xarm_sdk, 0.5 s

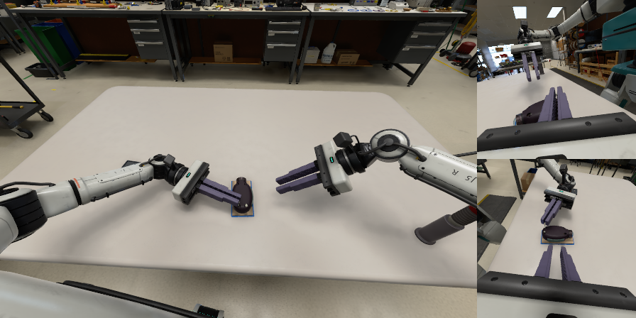R 465 -44 97, -6 74 -67, 100 9 0, 20. L 405 78 74, -18 -98 -10, -98 18 -1, 6. Base. Head 12 47. Camera 148 16 529, 67 14 -73, 20 -98 0
right.set_servo_cartesian([464.8, -43.6, 96.8, 180.0, -47.8, 95.1])
right.set_gripper_position(136)
left.set_servo_cartesian([405.4, 78.2, 74.1, -173.8, -84.2, -106.8])
left.set_gripper_position(41)
base.move(0.0, 0.0, 0.0)
head.move(11.8, 47.2)

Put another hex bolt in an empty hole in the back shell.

left.set_servo_cartesian([405.0, 79.0, 70.1, -169.0, -84.3, -111.5])
left.set_gripper_position(1)
